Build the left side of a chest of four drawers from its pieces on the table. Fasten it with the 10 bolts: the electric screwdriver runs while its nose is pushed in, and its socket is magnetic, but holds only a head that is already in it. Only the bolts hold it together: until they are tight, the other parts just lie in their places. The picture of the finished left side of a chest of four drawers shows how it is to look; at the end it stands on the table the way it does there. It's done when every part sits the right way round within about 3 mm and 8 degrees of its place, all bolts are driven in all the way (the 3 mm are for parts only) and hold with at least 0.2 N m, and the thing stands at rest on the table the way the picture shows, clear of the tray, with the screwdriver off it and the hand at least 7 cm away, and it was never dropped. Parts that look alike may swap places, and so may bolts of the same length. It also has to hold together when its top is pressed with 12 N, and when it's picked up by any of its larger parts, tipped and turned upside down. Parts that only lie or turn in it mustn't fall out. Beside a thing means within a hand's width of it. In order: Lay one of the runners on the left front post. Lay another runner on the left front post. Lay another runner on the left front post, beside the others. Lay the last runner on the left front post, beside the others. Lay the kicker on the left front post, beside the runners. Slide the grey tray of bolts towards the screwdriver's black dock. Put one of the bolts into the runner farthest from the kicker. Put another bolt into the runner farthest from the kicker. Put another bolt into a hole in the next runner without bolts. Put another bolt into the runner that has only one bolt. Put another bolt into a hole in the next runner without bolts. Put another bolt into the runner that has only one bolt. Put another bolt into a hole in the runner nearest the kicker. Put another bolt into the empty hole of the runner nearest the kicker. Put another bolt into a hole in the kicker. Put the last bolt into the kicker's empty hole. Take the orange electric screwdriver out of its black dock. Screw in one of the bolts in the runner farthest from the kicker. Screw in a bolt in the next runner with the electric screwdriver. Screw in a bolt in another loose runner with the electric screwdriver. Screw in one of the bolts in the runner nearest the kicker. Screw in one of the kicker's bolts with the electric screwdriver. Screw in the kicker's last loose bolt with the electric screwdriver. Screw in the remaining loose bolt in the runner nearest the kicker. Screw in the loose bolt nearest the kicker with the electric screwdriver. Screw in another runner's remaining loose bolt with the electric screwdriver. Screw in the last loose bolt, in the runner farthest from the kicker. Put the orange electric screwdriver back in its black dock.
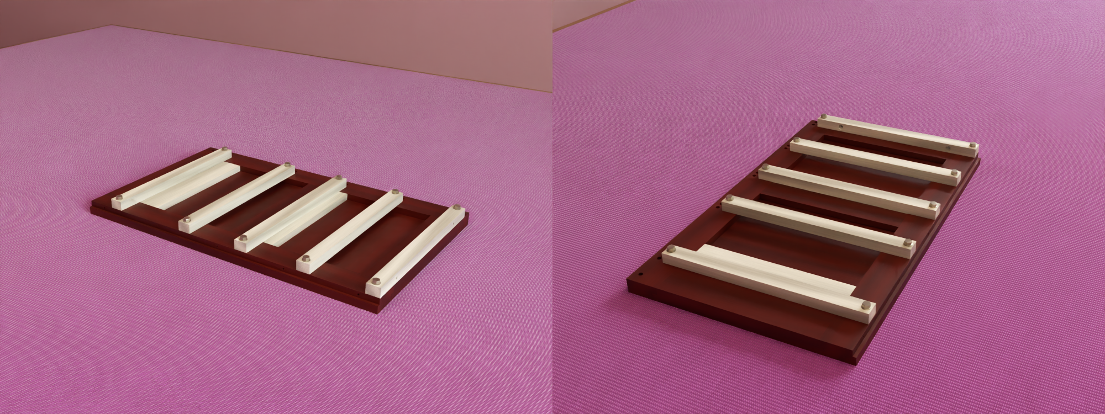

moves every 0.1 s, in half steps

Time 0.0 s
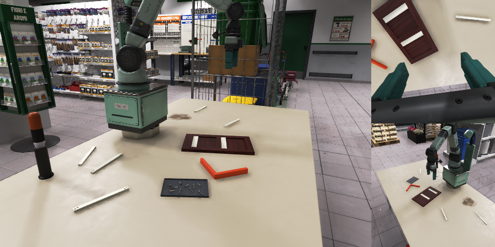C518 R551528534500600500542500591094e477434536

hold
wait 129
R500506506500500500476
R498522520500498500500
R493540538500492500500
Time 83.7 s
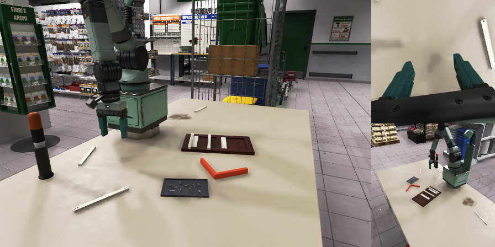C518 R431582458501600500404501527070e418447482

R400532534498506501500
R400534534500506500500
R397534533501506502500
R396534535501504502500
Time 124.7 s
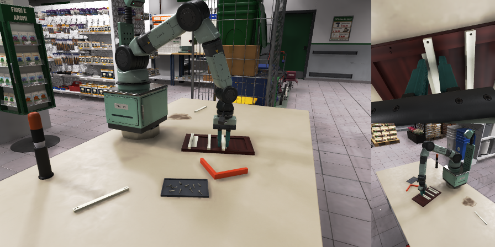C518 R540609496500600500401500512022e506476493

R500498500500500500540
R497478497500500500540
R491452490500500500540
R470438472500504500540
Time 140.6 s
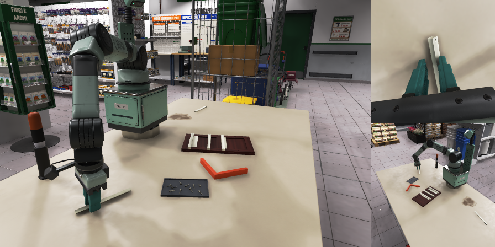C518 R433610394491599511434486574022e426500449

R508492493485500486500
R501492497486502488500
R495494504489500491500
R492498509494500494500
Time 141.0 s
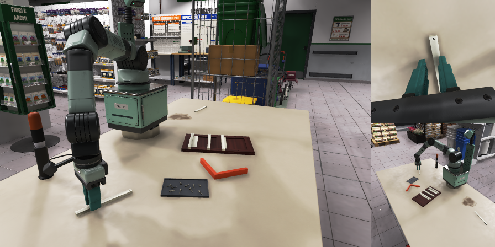C518 R434609393498600502434497575022e421495451

hold
R499500503
hold
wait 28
R500500500500500500504
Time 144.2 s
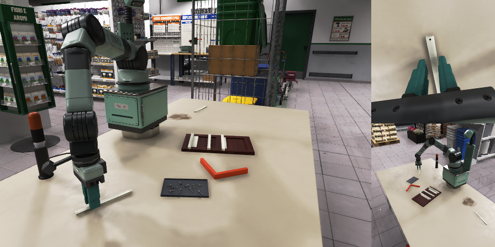C518 R433609394500600500434500575022e420494452

R498504501500502500500
R497512503500504500500
R497514503
R499512503
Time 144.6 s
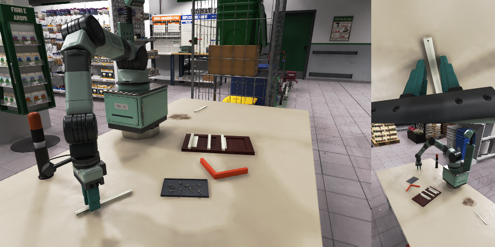C518 R433610394500600500435500576026e419495451

hold
R500504500
R500500500500500500474
R500500500
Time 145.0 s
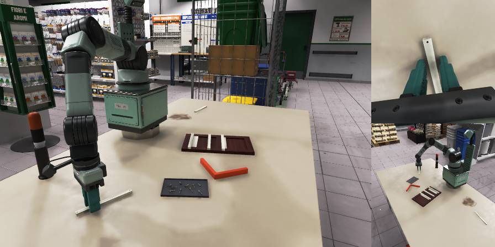C518 R433611394500600500435500576026e419495451

hold
hold
hold
hold
R500498500
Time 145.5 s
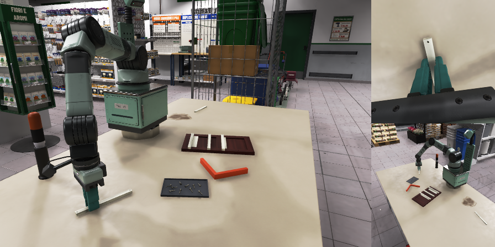C518 R433611394500600500435500576011e419495451

R503476501500502500500
R508452506500506500500
R526440523500518500500
R548444546500530500500
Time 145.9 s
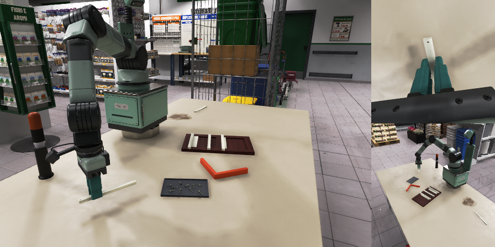C518 R437602398500600500442500582011e421487453

R561460560500536500500
R566474569500538500500
R569486570502538499500
R572492569502538499500
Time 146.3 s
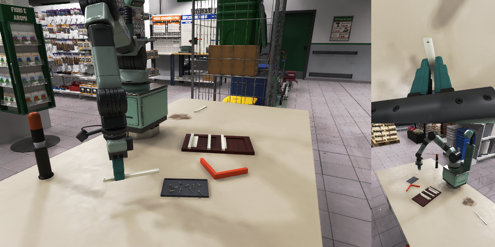C518 R449597410500600500464501593011e432474458

R574498569502538499500
R576498566500540500500
R576498568500540500500
R577498570500540500500
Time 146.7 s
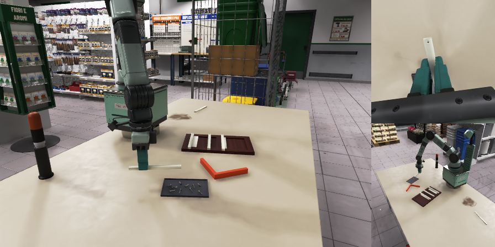C518 R467596426500600500496500600011e447467462

R574498569500538500500
R572496567502538499500
R572498567502538499500
R572498569500538500500
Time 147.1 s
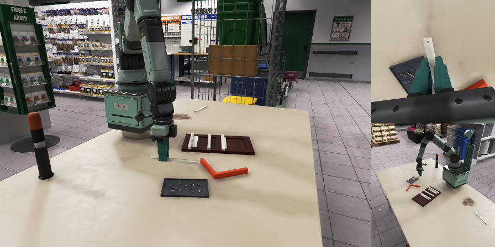C518 R480596439500600500520500598011e463463469

R575498571500540500500
R573500571500540500500
R574500573500538500500
R571500572500538500500
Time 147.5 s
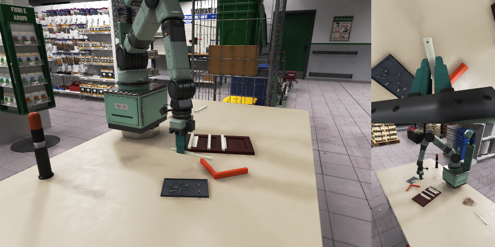C518 R497596456500600500550500587011e479461479

R572498569500540500500
R570496568502538499500
R569496566502538499500
R572500567500538500500
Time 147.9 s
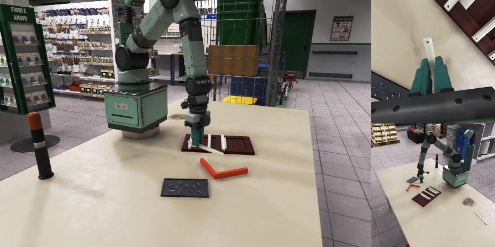C518 R512595470500600500573500569011e491460491

R575500571500540500500
R576498572500540500500
R575496571500538500500
R576494572499538498500
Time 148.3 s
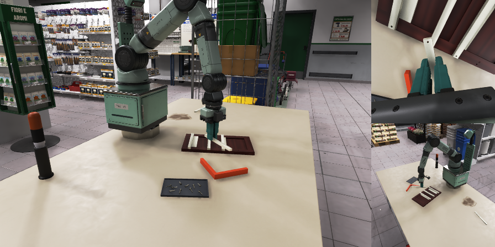C518 R528595485500600500589500545011e503462507

R573496571499538498500
R573498571500538500500
R572500569500540500500
R572502567500540500500
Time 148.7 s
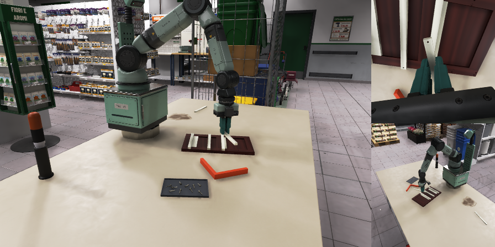C518 R543594499500600500598500518011e511464524

R569508566500540500500
R567518565500538500500
R554536552500534500500
R539552536499526498500
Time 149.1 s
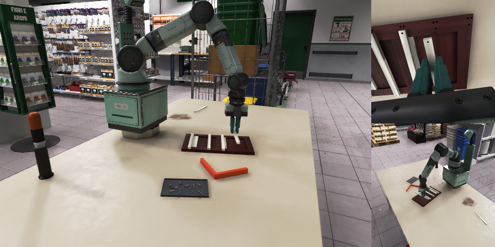C518 R556600511499600500600501492011e518472538

R521552519499514498500
R509540508
R502520499
hold
